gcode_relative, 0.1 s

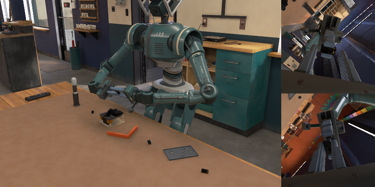R 396 1 222, -15 99 5, -81 -15 57, 13. L 390 21 226, 15 -99 -5, 58 5 82, 42. Base. Camera 1211 1233 722, -59 -74 -33, -77 63 -3

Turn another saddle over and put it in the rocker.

T1 G91 G1 X0.0 Y0.0 Z0.0 A0.0 B0.0 C0.0 S0.4
T2 G91 G1 X-0.4 Y-0.9 Z0.2
